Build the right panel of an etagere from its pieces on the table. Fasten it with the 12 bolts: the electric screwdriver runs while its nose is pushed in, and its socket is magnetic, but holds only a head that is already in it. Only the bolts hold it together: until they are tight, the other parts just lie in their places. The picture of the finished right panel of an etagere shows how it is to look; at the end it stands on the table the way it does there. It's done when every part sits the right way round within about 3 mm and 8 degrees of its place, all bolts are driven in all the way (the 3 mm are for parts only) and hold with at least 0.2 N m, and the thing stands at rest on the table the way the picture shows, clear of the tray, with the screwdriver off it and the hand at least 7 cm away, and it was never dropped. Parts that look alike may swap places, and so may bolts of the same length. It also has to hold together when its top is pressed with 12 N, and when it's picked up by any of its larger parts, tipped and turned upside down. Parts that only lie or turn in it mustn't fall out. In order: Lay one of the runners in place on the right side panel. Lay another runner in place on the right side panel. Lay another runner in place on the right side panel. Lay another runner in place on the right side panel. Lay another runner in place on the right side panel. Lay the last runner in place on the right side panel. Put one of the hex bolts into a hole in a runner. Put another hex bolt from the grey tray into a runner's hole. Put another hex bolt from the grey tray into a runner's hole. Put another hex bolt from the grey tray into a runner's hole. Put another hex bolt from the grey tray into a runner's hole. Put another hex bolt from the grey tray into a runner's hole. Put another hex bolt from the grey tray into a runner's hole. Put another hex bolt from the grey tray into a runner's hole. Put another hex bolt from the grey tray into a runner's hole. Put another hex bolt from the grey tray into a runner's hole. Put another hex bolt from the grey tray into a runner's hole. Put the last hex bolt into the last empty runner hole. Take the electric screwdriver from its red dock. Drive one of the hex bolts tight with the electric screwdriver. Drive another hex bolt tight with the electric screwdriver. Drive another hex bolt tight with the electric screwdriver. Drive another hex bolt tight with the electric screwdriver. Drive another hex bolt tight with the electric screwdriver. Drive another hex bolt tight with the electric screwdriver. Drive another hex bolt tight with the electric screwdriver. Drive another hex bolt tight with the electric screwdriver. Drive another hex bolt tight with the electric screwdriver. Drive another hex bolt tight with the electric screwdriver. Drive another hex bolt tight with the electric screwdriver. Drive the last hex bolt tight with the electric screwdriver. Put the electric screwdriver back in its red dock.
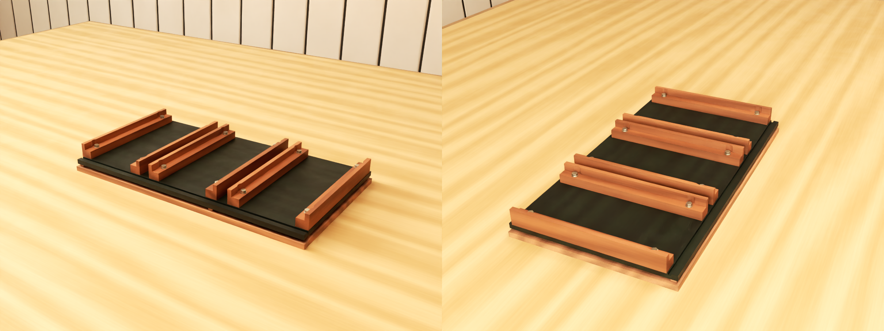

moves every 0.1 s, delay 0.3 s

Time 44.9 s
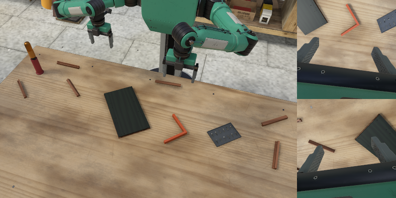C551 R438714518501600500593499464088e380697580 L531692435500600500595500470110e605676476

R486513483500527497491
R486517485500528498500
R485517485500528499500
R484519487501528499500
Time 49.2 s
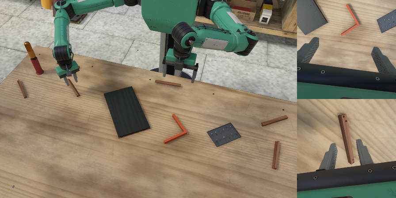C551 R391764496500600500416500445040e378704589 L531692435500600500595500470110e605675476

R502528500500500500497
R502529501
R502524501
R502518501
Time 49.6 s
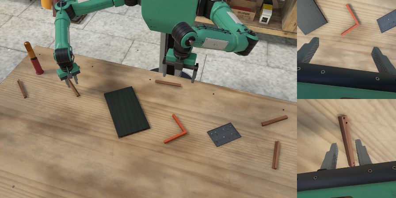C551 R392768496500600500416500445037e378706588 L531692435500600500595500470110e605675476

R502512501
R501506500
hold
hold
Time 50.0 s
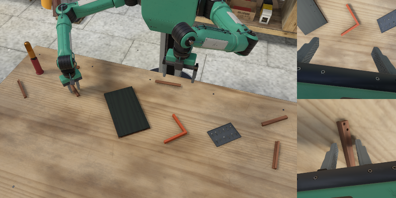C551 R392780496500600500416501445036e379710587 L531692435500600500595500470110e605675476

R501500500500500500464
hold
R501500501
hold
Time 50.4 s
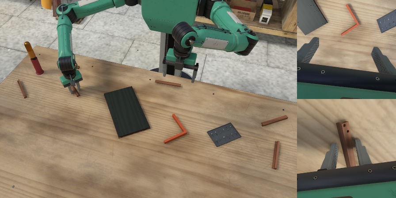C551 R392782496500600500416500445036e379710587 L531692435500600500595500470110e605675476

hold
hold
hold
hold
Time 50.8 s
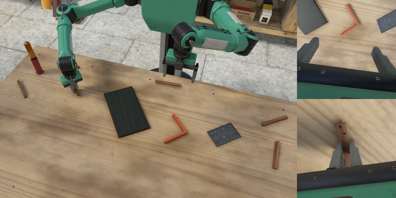C551 R392782496500600500416500445013e379710587 L531692435500600500595500470110e605675476

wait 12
R501499501 L500500502500501501488
R500494501 L496502505501503504500e503499501
R501487501 L491505509503505508460e507497501
R503476500499500499500 L484508516504509514460e513501501
R508468499498500496500 L478512521505513519460
R518465496496501490500 L474516524505516522500e512527499
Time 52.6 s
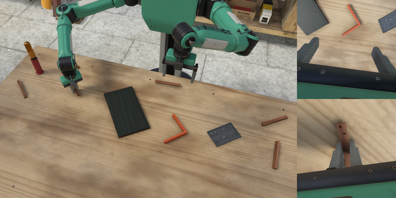C551 R392781496500600500416500445013e379710587 L530693436498600501595502468110e606675476

R526465491493501484500 L472517524505516524460
R535465489491501479500 L471518525504516526460
R540466489490501475500 L471520525502515526477
R542467489490501474500 L471523525500514527500
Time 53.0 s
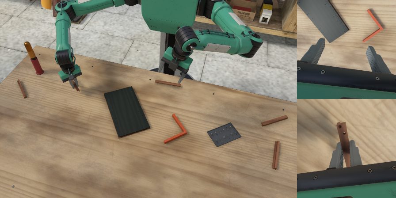C551 R394771496505600498416503445013e378707589 L522697442478597509586523455086e612680477

R541468488490502474500 L472524525500513527500
R542470488489502473500e500507504 L473525525499512527500e507549509
R542471489489501473500 L472525525497511528500
R542472489490501474500 L472526525496510528500
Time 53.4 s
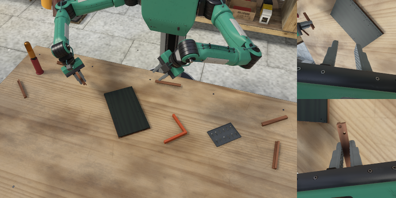C551 R412755490540590483420525445013e377707592 L507707454444580523555556438034e617699477

R543474488490501474500 L472528525496508527500
R542475487490501473500 L472529523496507527500
R542476487490501473500 L474529522495506527500
R541478487489501473500 L477525519495504523500
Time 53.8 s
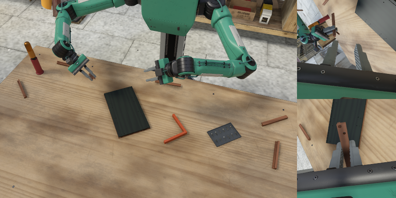C551 R429742485570565470433545441013e378711594 L495718465422553532517568429034e618721482

R540480488489500473500 L483519515496502518500
R539482488490500474500 L491509509
R538484488491500475500 L498503503500500503500
R533486490492500478500
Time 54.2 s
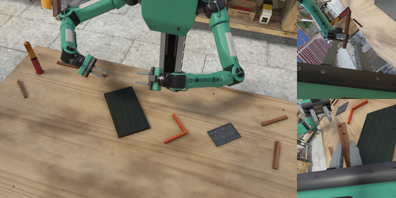C551 R447732479588528462453558434013e381722592 L483730474410523537485564424034e613745492

R526489493494501483500
R515494497497501491500
hold
R502499501
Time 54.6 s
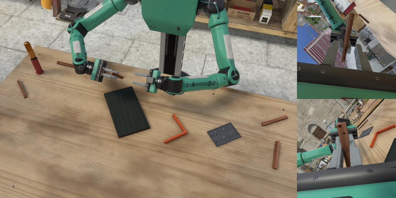C551 R462726473591490461475562425013e391740586 L481733476409516538479561424034e611751496

hold
L501499501
hold
hold
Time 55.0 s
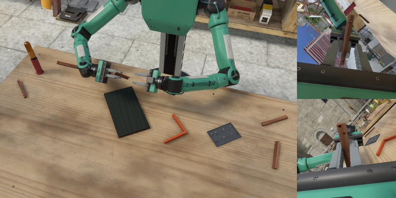C551 R466724472590481460479561424013e394744584 L481733476409516538479561424034e611751496

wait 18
L498499502500500500503
L490501505e492499497
Re499498497 L482503508500501500493
L474505510500501501500
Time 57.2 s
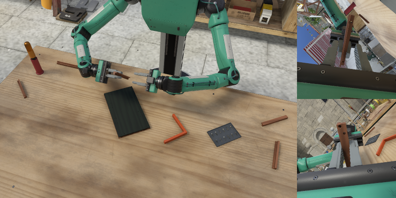C551 R466724472590481460479561424013e394744584 L481733476409516538479562424034e611751496

R500499501 L472505511
L478504510
L488501506
L496499503
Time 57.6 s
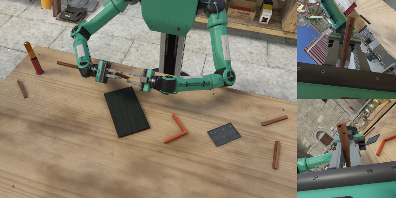C551 R466724472590481460479561424013e393744584 L472735479409515539478562424030e605751495

L500499502
hold
L501499501500501500470
hold
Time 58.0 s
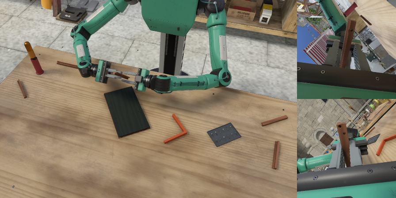C551 R466724472590481460479561424013e393744584 L467736481409515538478562424030e600752495

hold
hold
hold
hold
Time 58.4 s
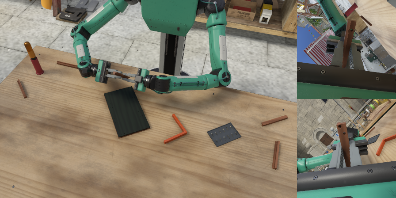C551 R466724472590481460479561424013e393744584 L467736482409515539478562424014e599752495

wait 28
R501499501499499500518
hold
R501499501500500500500
hold
hold
R497500503
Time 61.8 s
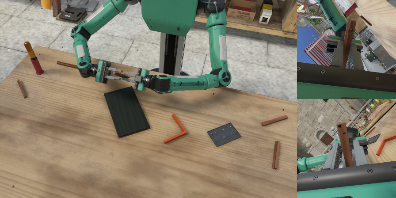C551 R466724472590481461480561423031e394744584 L467736481409515539478562424013e599752495

R491501505
R481504510500500501500
R473505516500500503505
R467506522500501509500 L502501498498499497500
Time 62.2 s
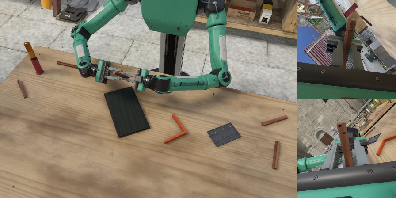C551 R465724473590481461479561424031e393744585 L467736481409515539478562424013e599752495

R465507527500501516500 L504504494497499492500
R464508532499500521500 L505507488495500486500
R463510535499499525503 L507509482493500480500e499461476
R463511535500498527500 L509512479491500476500
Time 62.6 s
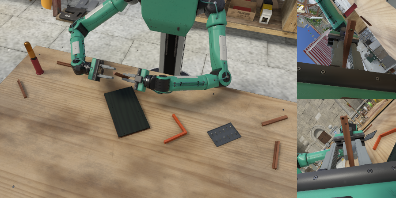C551 R454727479591487460475560424036e388740593 L467736481409517539479561424013e600751494

R464510533500497527500 L511514477491499474500
R463511534501496527500 L511517476491499474500
R463513535501496527500 L510518477490499474500
R464515535501494527500 L510518477490499474500
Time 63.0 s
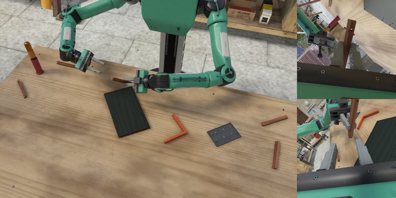C551 R437732493590519460456547423039e379723608 L469741474418544535495557418013e600737485

R463516535502493528500 L510519476490499473500e473464489
R463518535502493527500e499477519 L510520477490498474500
R461520536503492527500 L510521476489498474500
R461519538504491526500 L510521476489499475500
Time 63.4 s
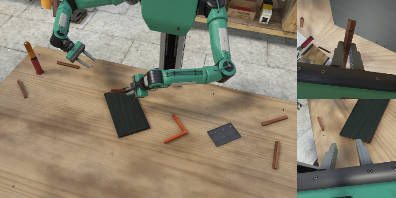C551 R421738508577554466446528421039e376709620 L473749463441577526516542411013e593721479

R463520537504491525500 L509523477490499475500
R463521536505491525500 L508519481491499479500
R463522536506490525500 L507515486492499483500
R464523535507489524500 L505508492495499490500
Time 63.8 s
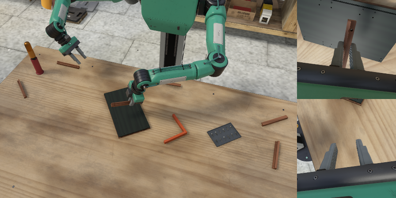C551 R404746524553581477448510415039e376699630 L477758453475596511530519407013e579708477

R465523534508490523500 L502502498
R470520529507491520500
R477515522506493516500
R487509512504496509500
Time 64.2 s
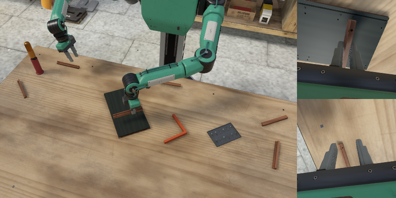C551 R387756539523597490460500408039e377691638 L479765446500600501535500406013e567705479

hold
R500499501500500501500
hold
hold
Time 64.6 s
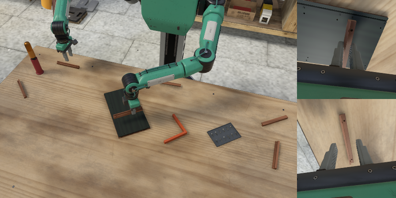C551 R377763549501600500469500405039e378689640 L479765446500600500535500406013e566705479

hold
hold
hold
hold
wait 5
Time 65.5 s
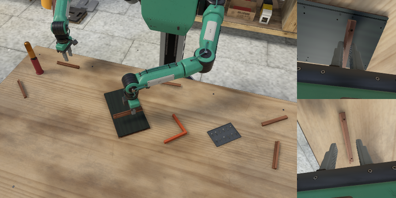C551 R376764549500600500469500405039e378689640 L479765446500600500535500406013e566705479

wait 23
L501503500
L502509500
L502517500
L502523499499501500500
L501522500
L502515501
R501499501 L502509501
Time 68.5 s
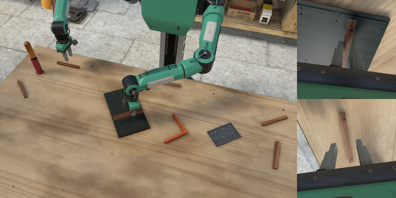C551 R376764549500600500469500405039e378689640 L479768446500600500535500406013e566707479

L501506501
L501503501
hold
hold
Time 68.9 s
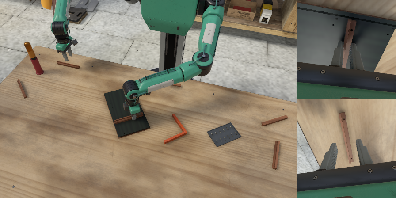C551 R376764549500600500469500405039e378689640 L480777445501600500534499406013e566711480

hold
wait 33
L501502501500500501514
L501502501500500501505
hold
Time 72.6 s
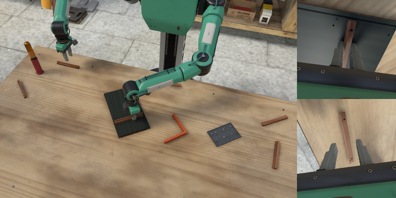C551 R376764549500600500469500405039e378689640 L480777445501600500534499406013e565711480

L501500500
R501501501500500500503 L501499500
R501507500 L501495500
R502515500500500500490 L501490501
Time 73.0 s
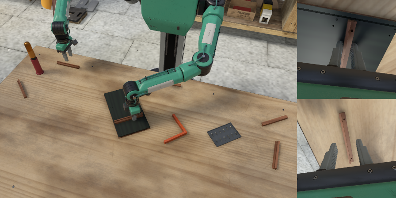C551 R376764549500600500469500405039e378689640 L480778446500600500534500406018e566712480

R502523502 L501481501e499489497
R502527503500500500489 L501476502
R502525502 L501473501
R501520501 L501477500
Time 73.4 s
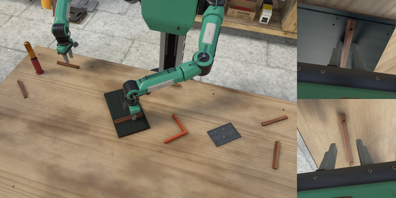C551 R377769549500600500469500405032e378690640 L480775446500600500534500406018e566711480

R501515501 L501487500
R501509500
hold
hold
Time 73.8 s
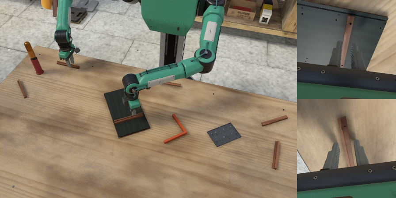C551 R377779550500600500469500405030e377693638 L480766445500600500534500406018e567705479

R501498501499500501470
hold
hold
hold
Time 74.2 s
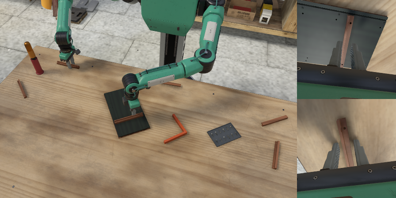C551 R377781549500600500469500405029e377694637 L479765445500600500534500406018e567705479

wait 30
R501497501 L503498502500500500504
R501492500 L506497507500501500500
R501485499 L510494515500503500508
R504476497500499500500 L516492525500506500500
